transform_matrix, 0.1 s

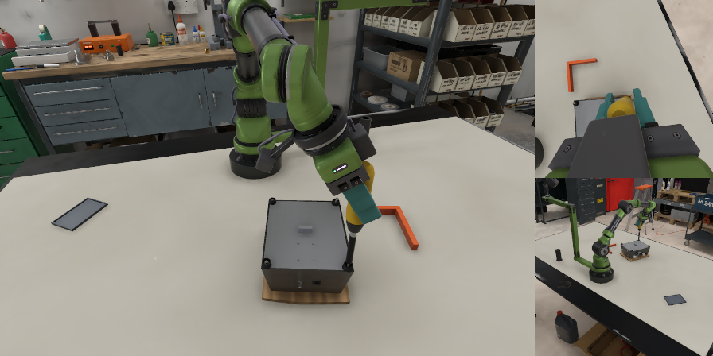R 527 73 231, 11 50 -86, 98 -21 0, 35. Camera 825 -128 505, -82 16 -56, 22 97 -4
matrix: 0.180 0.978 0.106 0.527 0.843 -0.209 0.495 0.073 0.507 0.000 -0.862 0.231; gripper: 0.035

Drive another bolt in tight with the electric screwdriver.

matrix: 0.179 0.978 0.108 0.527 0.846 -0.209 0.491 0.073 0.503 0.003 -0.864 0.231; gripper: 0.000
